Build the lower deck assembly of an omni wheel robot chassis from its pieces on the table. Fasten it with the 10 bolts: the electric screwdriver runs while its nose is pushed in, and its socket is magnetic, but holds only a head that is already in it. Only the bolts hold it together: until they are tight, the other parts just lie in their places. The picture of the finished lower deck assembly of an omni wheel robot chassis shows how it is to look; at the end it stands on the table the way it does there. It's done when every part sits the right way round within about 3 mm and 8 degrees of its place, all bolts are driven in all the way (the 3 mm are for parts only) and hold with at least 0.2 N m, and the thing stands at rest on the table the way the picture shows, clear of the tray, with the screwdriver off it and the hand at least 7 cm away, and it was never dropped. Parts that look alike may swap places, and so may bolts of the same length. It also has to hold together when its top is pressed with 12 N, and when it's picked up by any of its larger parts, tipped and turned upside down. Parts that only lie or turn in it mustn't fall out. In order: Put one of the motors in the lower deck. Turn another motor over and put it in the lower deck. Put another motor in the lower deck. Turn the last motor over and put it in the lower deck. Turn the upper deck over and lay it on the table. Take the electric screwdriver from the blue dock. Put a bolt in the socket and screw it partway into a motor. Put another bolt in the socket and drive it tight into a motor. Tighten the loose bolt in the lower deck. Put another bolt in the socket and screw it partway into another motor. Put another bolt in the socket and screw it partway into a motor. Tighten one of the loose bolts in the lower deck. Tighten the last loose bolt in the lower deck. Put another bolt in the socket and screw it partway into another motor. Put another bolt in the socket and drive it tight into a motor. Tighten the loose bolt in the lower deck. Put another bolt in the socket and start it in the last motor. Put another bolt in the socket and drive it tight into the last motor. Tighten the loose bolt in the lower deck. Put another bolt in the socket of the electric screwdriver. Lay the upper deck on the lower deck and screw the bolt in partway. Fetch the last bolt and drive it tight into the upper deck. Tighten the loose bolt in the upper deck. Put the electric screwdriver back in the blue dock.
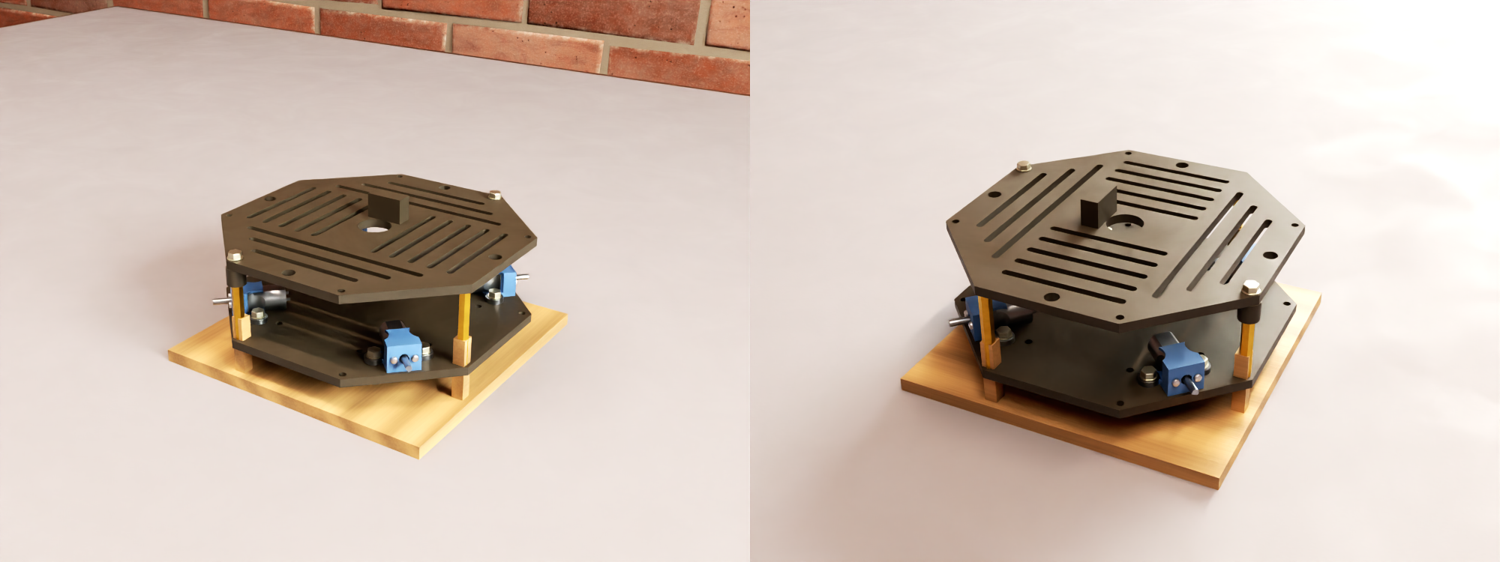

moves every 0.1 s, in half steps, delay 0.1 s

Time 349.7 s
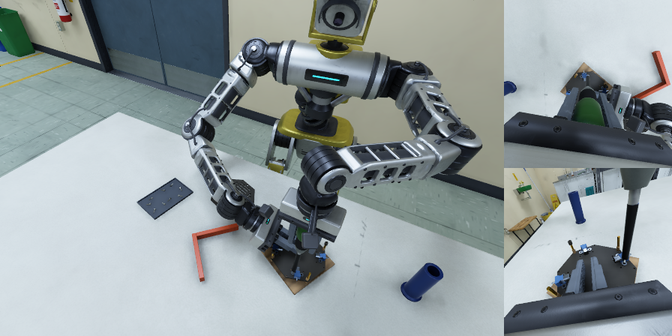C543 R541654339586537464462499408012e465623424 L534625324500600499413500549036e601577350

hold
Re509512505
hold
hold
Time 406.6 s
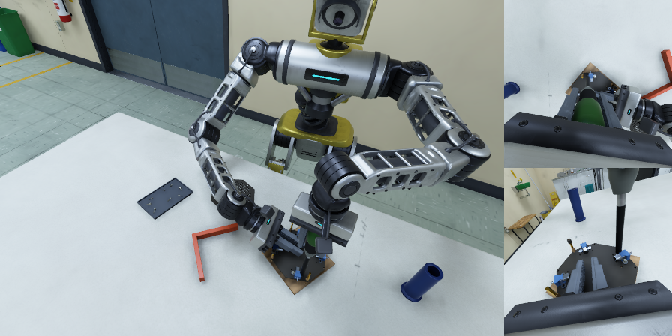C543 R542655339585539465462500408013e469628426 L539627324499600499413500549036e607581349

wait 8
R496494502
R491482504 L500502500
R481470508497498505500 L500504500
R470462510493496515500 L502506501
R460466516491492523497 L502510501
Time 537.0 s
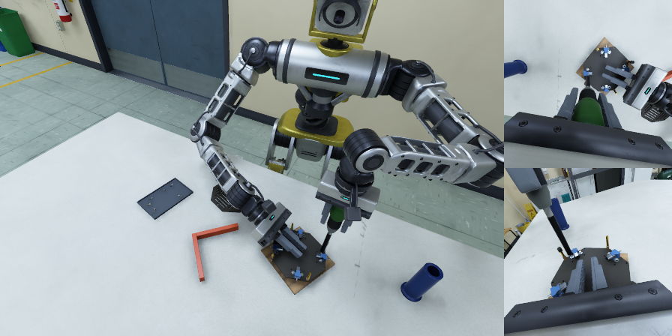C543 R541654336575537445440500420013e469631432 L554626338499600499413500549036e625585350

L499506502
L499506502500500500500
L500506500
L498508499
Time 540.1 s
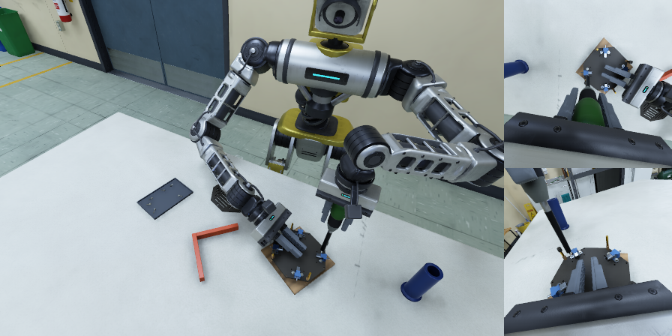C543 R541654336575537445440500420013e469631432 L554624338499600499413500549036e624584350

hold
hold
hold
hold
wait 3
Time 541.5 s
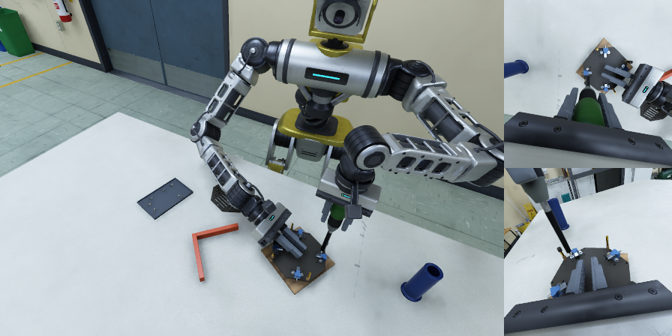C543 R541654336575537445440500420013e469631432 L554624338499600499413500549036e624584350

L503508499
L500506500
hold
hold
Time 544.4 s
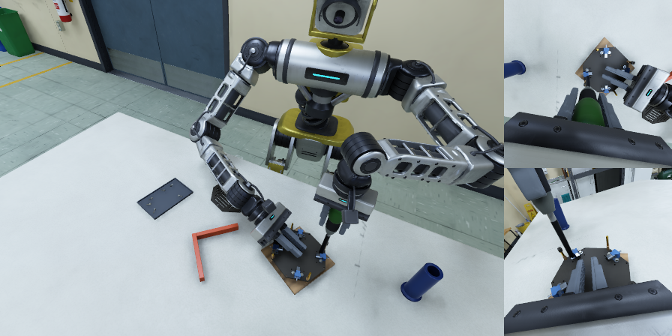C543 R541653337575537445440500420013e468630432 L554627338499600499413500549036e624586350

R469462521520504502497 L499508502
R457472528526508504508
R446486535529510506500 L500508500
R439498540529510506500 L500508500
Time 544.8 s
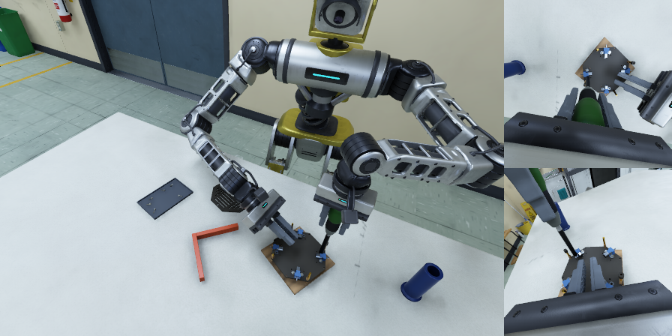C543 R534646341572545447437508423011e460624434 L554628338499600499413500548036e624586350

R436504541529510506500
R434506540529512506500
R434506540529514506503
R433506541531514507500 L500508500
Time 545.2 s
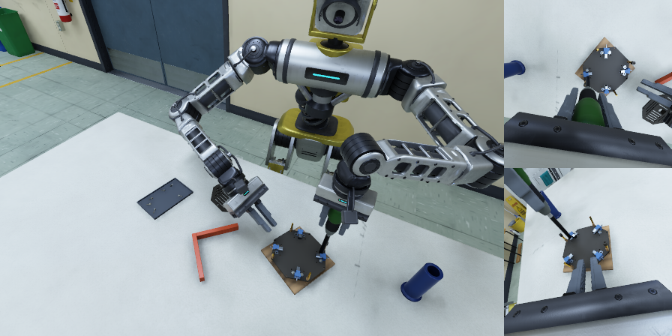C543 R519646350565560452430522432011e451617441 L554628338499600499413500549036e624586350

R433506541530514509497
R435506543527514509500
R433506541527516509500
R433506541529518510500
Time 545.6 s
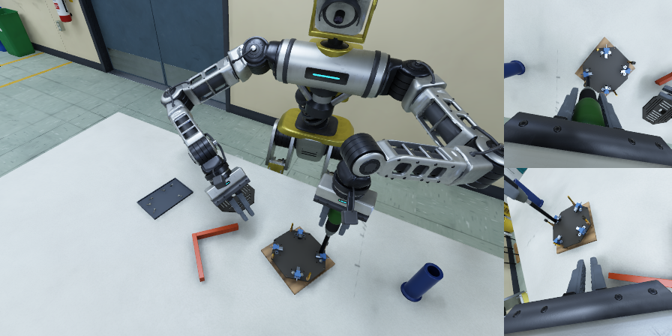C543 R505648360556573460421531446011e445609448 L554628338499600499413500549036e624586350

R433506541529518510500
R433506541526520511500
R430504542525520513500
R430504542525520513503
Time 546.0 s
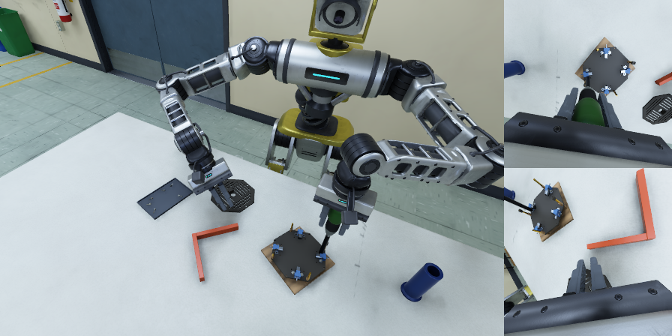C543 R490649370544584469412534466011e441602454 L554628338499600499413500549036e624586350

R433504541525520513500
R433506541522522513497
R432504543522522513500
R431504545522522513500
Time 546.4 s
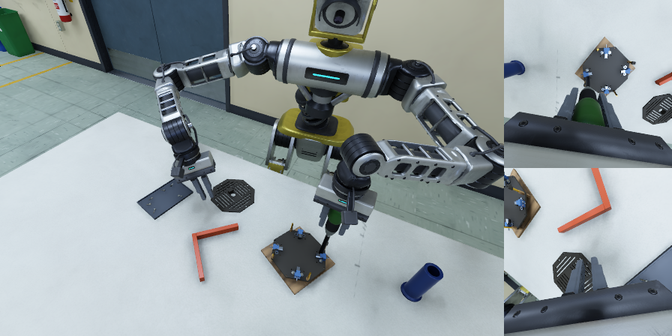C543 R474650379531593479405529487010e439596460 L554628338499600499413500549036e624586350

R430504542521522515500
R430504542519522516500
R433502541519520516500
R432502543517520517500 L500502500
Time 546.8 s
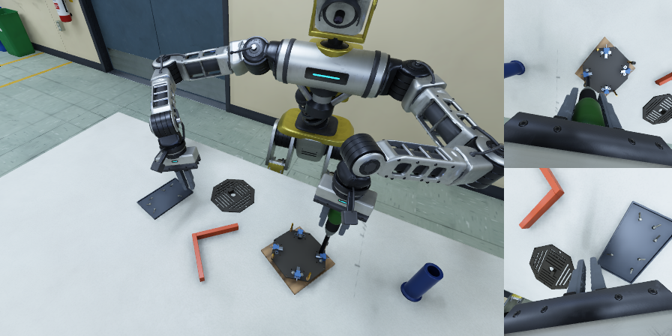C543 R459650389518598490402519507010e438591465 L554628338499600499413500549036e624586350

R430504542516522516500 L500500500
R443510536514520515500 L500500500
R457516528512518514500
R474520517508512510500
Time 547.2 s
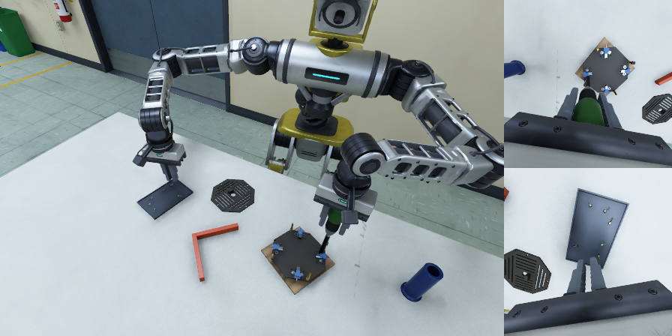C543 R445651398505600500403505524010e437588469 L554628338499600499413500549036e624586350

R490524505
R500518500
hold
hold
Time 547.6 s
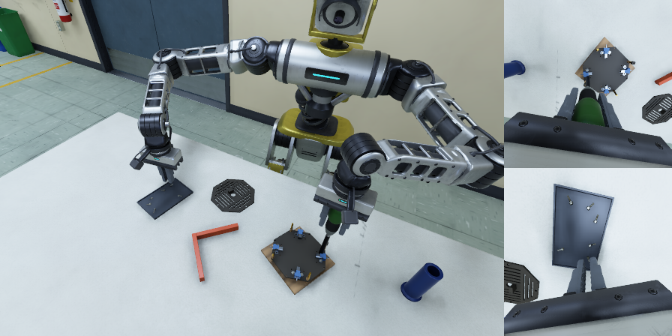C543 R441656400501600504404500530010e438588469 L554628338499600499413500549036e624586350

hold
Re502510501 Le497510501
hold
hold
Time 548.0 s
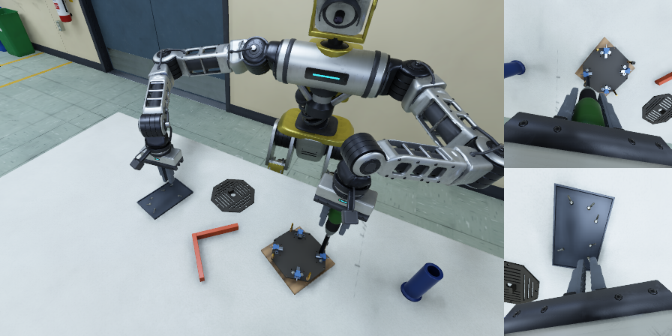C543 R441656400501600504404500529010e438589469 L554628338499600499413500549036e624587350

hold
hold
hold
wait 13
R501504503500508500500
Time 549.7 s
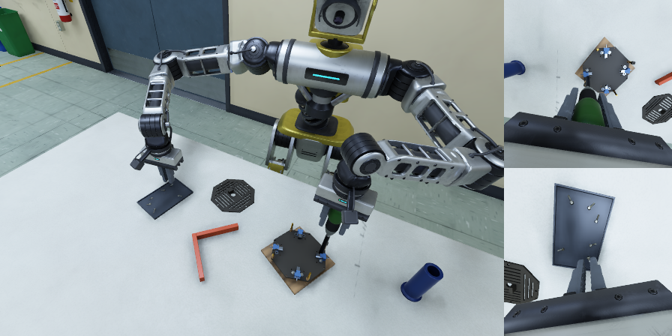C543 R441656400501600504404500529010e438590469 L554628338499600499413500549036e624587350

R503508507499520502500
R504512509499528502500
R504512509500532500500
R505512510500534500500
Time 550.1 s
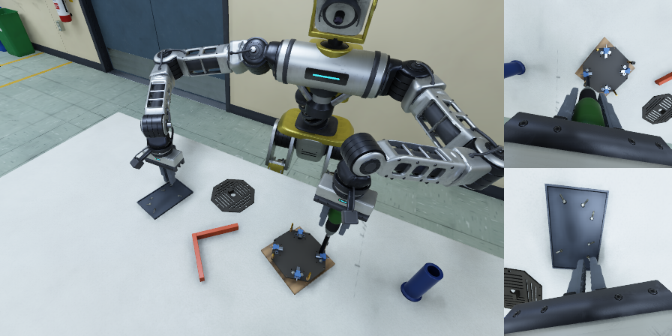C543 R442657401501600503409499542010e438589470 L554628338499600499413500549036e624587350

R505514510500534500500
R505514508500526500500
R504514505500514500500
R501516503500506500500
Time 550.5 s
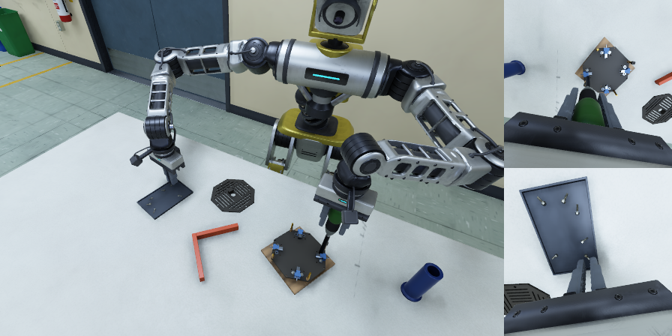C543 R443661403501600503422499563010e438589472 L554628338499600499413500549036e624587350

R500518500
R500514500
R500506500500500500497
hold
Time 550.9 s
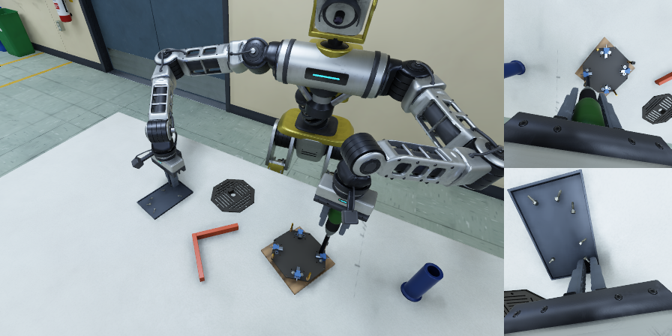C543 R443663404502600502423500564010e438590472 L554628338499600499413500549036e624587350

hold
R499504502502500501497
hold
hold
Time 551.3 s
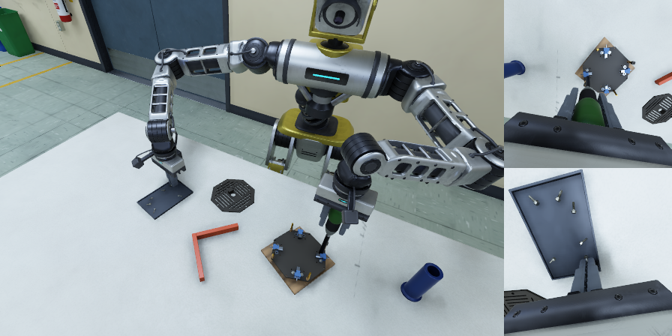C543 R443663403501600502424500564002e438590472 L554628338499600499413500549036e624587350

hold
hold
R499504502500500500506
hold
hold
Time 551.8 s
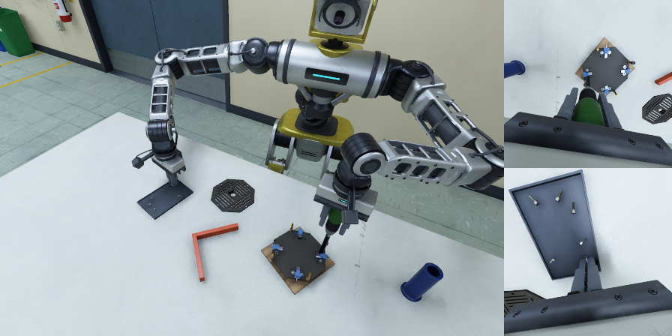C543 R443663403501600502424500565002e438590472 L554628338499600499413500549036e624587350

hold
hold
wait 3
Re503514502
hold
